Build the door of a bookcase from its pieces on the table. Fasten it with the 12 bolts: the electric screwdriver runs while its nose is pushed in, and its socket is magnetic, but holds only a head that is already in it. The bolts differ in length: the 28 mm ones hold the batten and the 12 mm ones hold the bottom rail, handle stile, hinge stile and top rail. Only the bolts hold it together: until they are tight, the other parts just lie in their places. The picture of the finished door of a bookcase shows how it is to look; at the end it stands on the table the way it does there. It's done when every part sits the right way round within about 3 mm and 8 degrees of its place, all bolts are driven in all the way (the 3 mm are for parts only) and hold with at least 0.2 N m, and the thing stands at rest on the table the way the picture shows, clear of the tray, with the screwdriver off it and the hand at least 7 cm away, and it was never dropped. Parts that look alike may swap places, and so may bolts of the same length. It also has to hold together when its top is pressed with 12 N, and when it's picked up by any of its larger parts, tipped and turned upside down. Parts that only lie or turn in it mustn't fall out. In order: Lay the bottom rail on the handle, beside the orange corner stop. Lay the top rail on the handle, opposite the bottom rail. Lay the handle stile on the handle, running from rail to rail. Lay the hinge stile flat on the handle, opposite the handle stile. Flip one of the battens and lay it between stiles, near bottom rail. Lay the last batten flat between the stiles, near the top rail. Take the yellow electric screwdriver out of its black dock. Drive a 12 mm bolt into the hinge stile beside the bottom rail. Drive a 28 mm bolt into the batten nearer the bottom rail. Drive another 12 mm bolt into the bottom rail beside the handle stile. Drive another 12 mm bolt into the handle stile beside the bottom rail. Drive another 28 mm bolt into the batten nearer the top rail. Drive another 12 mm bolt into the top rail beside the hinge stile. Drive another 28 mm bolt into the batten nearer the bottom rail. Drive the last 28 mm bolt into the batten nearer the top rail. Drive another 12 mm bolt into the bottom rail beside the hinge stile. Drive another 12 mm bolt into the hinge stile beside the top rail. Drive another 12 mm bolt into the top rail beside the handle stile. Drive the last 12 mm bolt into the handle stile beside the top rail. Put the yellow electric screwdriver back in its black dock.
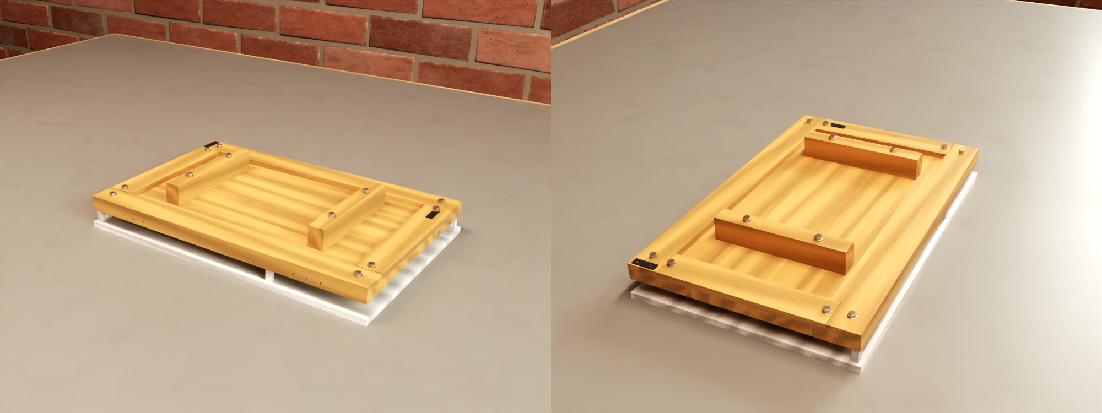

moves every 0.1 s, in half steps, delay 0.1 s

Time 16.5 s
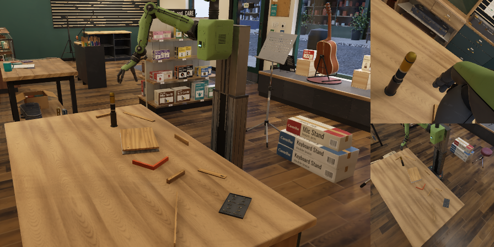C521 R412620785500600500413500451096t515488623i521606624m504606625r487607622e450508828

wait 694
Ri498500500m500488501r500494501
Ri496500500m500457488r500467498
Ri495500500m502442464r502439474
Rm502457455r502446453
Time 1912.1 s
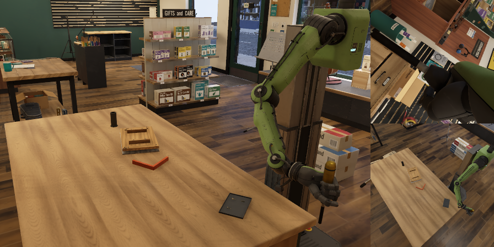C521 R612633448502505400600504502000t535565602i520539566m505538566r490536559e583583553

hold
hold
B499500500
B495500500
B488500500
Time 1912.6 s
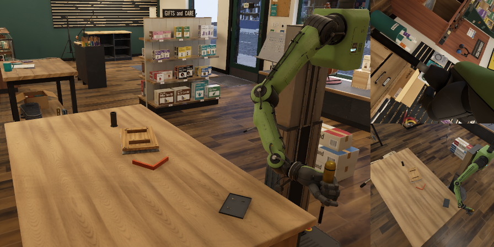C521 R611633448502505400600504502000t535565602i520539566m505538566r490536559e582583553

Rr499508495 B479500500
B471500500
Rm500508495 B463500500
B456500500
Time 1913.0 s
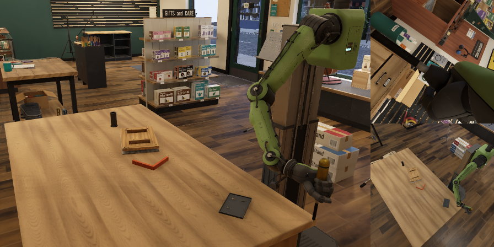C521 R608633455502506400600505502000t535565602i520539566m505538566r490536560e579583560

B450500500
B444500500
B439500500
B434500500
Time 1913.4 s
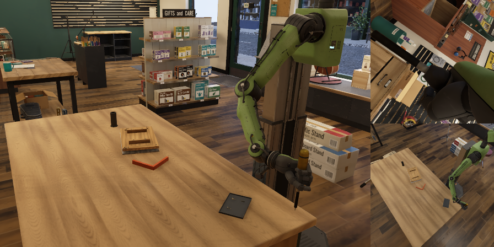C521 R598633472502506400600505502000t535565602i520539566m505538566r490536560e569583578

Rr499508494 B431500500
B428500500
Ri500508491 B426500500
B425500500
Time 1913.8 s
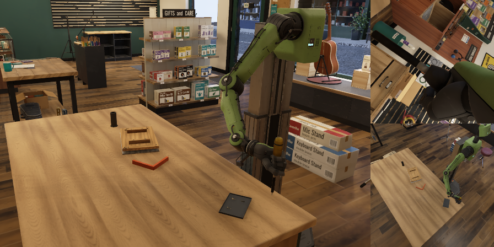C521 R584633497502505400600505502000t535565602i520539566m505538566r490536560e555583602

B426500500
B427500500
B428500500
B431500500
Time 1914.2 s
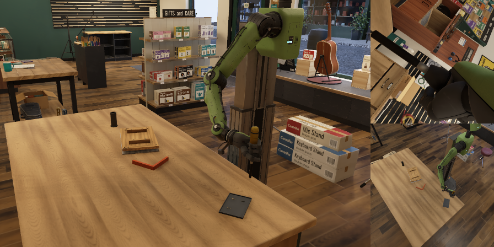C521 R568633524502505400600504502000t535565602i520539566m505538566r490536560e539583629

B435500500
Ri501508491 B440500500
B445500500
B451500500
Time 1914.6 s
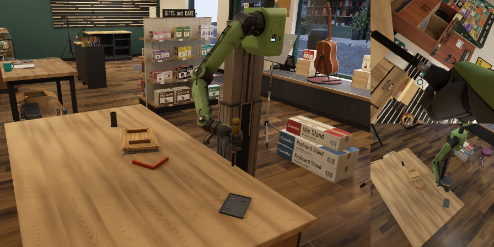C521 R554633549502505400600504503000t535565602i520539566m505538566r490536560e526583653

Rm501508494r500508493 B458500500
B465500500
Rm500508494 B473500500
B481500500
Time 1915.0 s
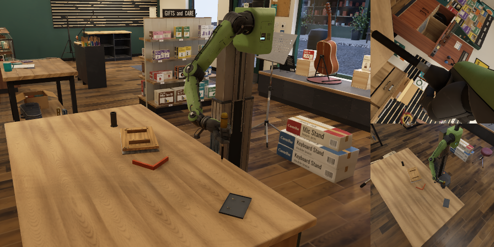C521 R545633564502505400600504503000t535565602i520539566m506538566r491536559e517583669

Rr499508494 B489500500
B496500498
R495502498 B500500491
R478506500 B501500479
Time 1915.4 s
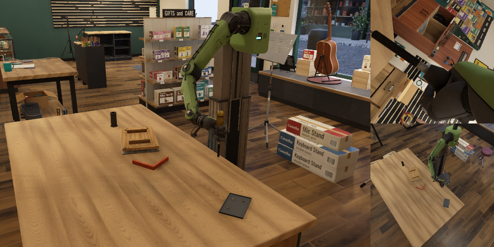C521 R543633569502505400600504502000t535565602i520539566m506538566r490536559e514583674

R457512505503502501500 B500500465
R439514510502504499500 B500500453
R434514514500504500500 B500500442
R440514516500504500500 B500500434
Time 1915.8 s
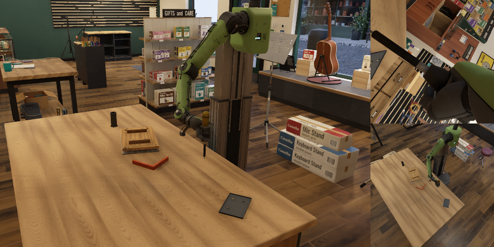C521 R521636575492506401600505492000t535565602i520539566m506538566r490536559e509582680

R447512518500504500500 B500500428
R458510519500504500500 B500500423
R468506517500504500500r499508495 B500500420
R476506516499504498500 B500500420
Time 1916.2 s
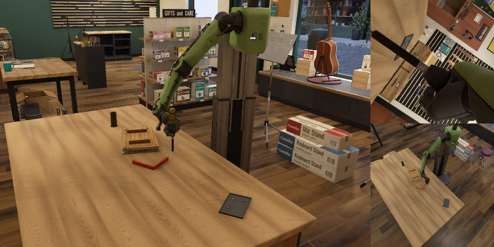C521 R480638599470505405595504470000t535565602i520539566m506538565r490536559e500582696

B500500422
R502500499 B500500426
R513496488503500501500 B500500431
R520494481503498501500i501508492m499508495 B500500440
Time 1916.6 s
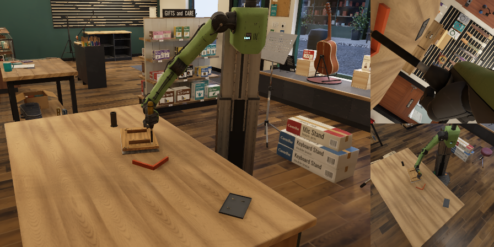C521 R451639631448505415585503448000t535565602i520539566m506538566r490536559e495582717

R527490472 B500500449
R534488462502496499500 B500500461
R542484455 B500500473
R545484451502496499500 B500500486
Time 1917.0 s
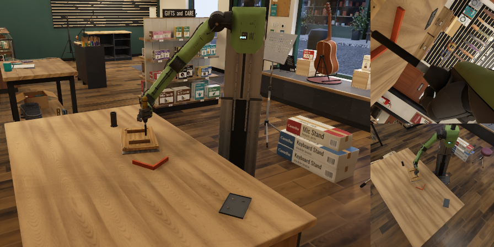C521 R442637649437505423578504437000t535565602i520539566m505538566r490536560e495582734

R547480452502496499500
R542484461502496499500
R530486473m500508495
R517490484
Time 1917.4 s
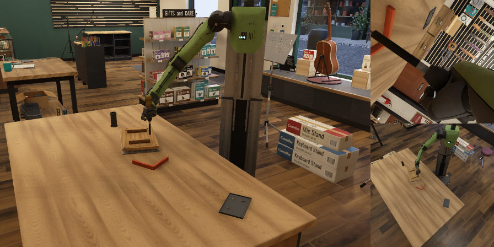C521 R449634643436505423577505437000t535565602i520539566m505538566r490536560e496583739

hold
R503498501
hold
hold
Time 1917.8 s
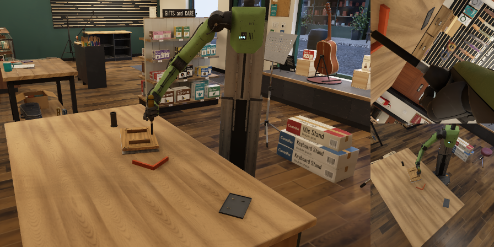C521 R451633641437505423577505437000t535565602i520539566m505538566r490536560e497583739

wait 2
Rm501508494
hold
R499486498498496501500r500508494
R498470494496492502500
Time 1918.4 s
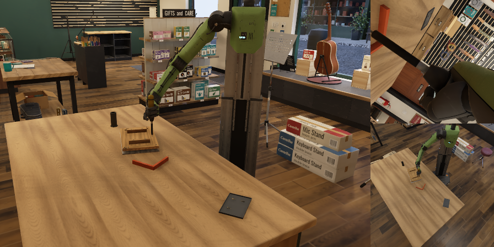C521 R451633641437505423578505437000t535565602i520539566m506538566r490536560e497583739

R498482494494496502500
R497512499494504502500
R501542502497512499500m499508495r499508494
R503556501501516497500
